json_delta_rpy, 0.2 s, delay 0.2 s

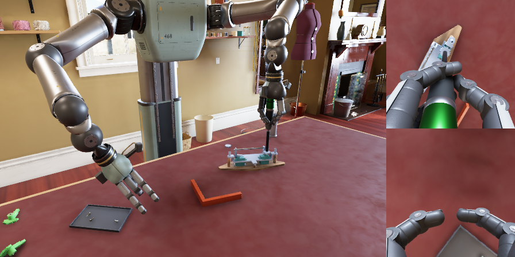R 473 -365 816, 0 50 -87, 100 0 0, 14, tips 0 -17 128, 23 103 129, 0 15 130, -23 102 129. L 537 147 956, 2 1 -100, 100 0 2, 22, tips 0 10 145, 23 5 140, 0 -30 148, -23 3 141. Base. Camera 1122 -569 1256, -79 50 -35, 54 84 -2

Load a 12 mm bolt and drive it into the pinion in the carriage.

{"left": {"grip": 0.06}}
